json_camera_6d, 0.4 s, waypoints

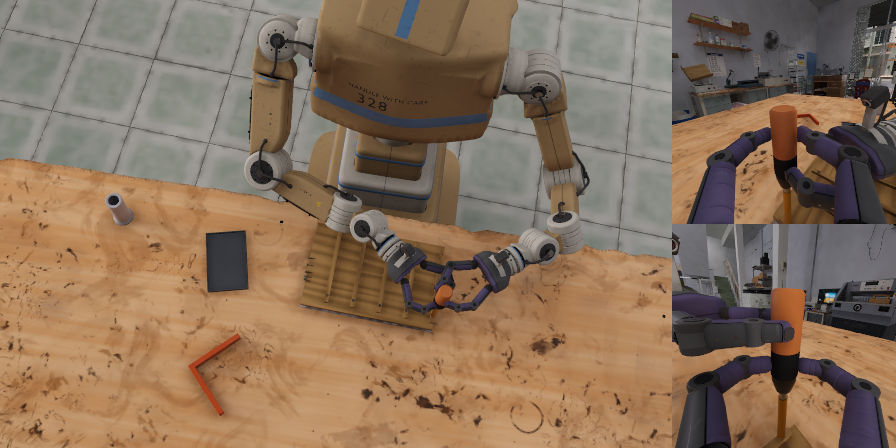R 230 170 1647, 67 70 -25, -75 61 -26, 23, tips 0 -19 130, 0 20 130. L 230 150 1611, -88 43 -19, -47 -83 32, 23, tips 0 21 145, 0 -19 145. Base. Camera 1742, 2 -37 -93
{"right": {"position": [0.230, 0.170, 1.647], "rotation": [0.030, -0.362, -0.932, -0.746, 0.612, -0.262], "gripper": 0.023, "thumb": [0.000, -0.019, 0.130], "index": [0.000, 0.020, 0.130]}, "left": {"position": [0.230, 0.150, 1.611], "rotation": [0.020, -0.367, -0.930, -0.467, -0.826, 0.316], "gripper": 0.023, "thumb": [0.000, 0.021, 0.145], "index": [0.000, -0.019, 0.145]}, "base": [0.000, 0.000, 0.000]}

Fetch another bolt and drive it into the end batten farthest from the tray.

{"right": {"position": [0.230, 0.170, 1.649], "rotation": [0.030, -0.361, -0.932, -0.746, 0.612, -0.261], "gripper": 0.008, "thumb": [0.000, -0.003, 0.121], "index": [0.000, -0.005, 0.114]}, "left": {"position": [0.230, 0.151, 1.613], "rotation": [0.019, -0.367, -0.930, -0.468, -0.825, 0.316], "gripper": 0.009, "thumb": [0.000, -0.004, 0.134], "index": [0.000, 0.017, 0.126]}, "base": [0.000, 0.000, 0.000]}
